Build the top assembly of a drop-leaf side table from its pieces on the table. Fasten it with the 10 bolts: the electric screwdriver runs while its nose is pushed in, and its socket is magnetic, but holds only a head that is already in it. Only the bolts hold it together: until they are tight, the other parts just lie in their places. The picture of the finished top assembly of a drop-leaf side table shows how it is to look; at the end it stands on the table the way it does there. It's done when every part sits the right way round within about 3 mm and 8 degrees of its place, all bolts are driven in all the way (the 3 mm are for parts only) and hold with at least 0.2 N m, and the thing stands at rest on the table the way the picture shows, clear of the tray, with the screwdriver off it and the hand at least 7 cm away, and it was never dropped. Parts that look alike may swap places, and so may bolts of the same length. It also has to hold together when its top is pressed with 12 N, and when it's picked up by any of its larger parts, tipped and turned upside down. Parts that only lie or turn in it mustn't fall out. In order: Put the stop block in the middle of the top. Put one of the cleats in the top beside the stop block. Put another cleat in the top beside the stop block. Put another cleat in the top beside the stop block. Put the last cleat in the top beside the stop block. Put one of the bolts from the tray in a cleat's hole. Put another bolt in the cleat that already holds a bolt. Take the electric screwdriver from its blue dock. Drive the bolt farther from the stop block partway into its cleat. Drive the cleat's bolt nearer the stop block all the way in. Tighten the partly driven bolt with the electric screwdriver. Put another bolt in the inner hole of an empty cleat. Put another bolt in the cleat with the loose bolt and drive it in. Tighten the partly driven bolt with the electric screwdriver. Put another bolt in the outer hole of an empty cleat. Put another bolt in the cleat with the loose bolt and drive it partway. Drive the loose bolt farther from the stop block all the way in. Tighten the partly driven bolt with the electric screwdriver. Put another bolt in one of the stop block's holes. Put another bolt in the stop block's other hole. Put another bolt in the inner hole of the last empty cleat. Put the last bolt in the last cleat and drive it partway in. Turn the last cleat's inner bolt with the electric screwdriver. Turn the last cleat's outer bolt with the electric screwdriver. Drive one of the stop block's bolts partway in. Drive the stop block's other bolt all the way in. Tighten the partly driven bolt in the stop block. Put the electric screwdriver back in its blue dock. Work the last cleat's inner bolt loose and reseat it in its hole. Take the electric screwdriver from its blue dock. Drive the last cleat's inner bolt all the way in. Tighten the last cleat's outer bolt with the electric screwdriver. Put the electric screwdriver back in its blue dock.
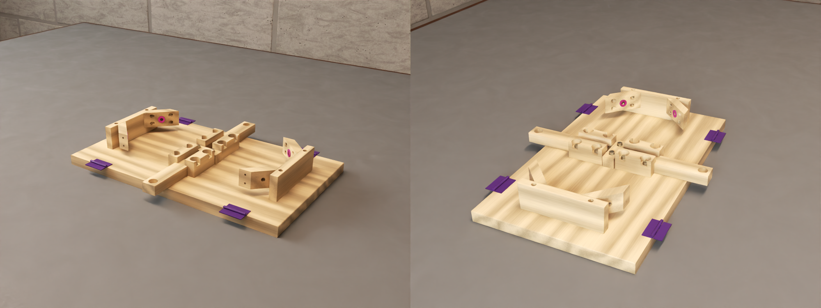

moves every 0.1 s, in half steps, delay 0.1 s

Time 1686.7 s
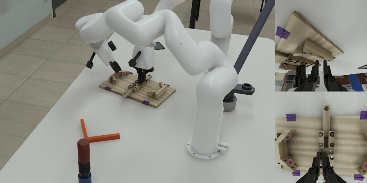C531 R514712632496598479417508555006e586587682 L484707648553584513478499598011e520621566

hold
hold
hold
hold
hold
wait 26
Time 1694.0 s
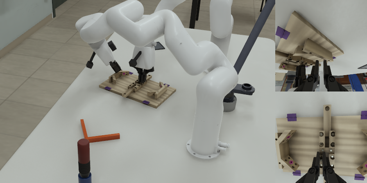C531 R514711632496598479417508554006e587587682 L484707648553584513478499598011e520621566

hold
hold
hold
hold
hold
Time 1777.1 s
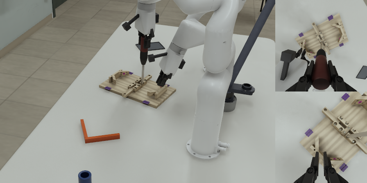C531 R534704613464593492479500598011e624588661 L514666632500600501451499587034e560585537

L500494500
L501496502
L501498502
hold
L500500500
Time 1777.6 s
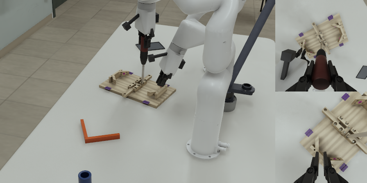C531 R534704613464593492479500598011e624588661 L514666632500600501451499587034e560585537

hold
L500500500
hold
hold
hold
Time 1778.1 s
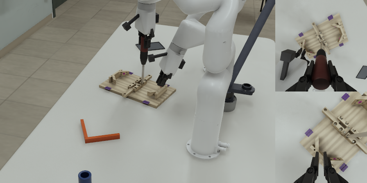C531 R534704613464593492479500598011e624588661 L514666632500600501451499587034e560585537

hold
hold
hold
hold
hold
hold
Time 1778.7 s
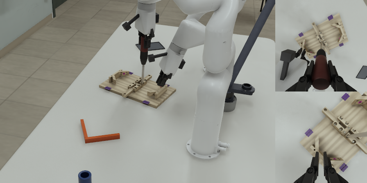C531 R534704613464593492479500598011e624588661 L514666632500600501451499587034e560585537

hold
hold
hold
hold
hold
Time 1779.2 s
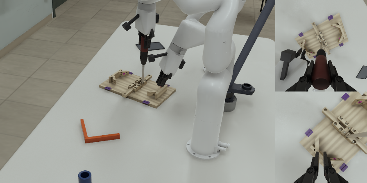C531 R534704613464593492479500598011e624588661 L514666632500600501451499587034e560585537

hold
hold
hold
hold
hold
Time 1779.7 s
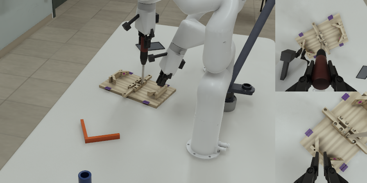C531 R534704613464593492479500598011e624588661 L514666632500600501451499587034e560585537

hold
hold
hold
hold
hold
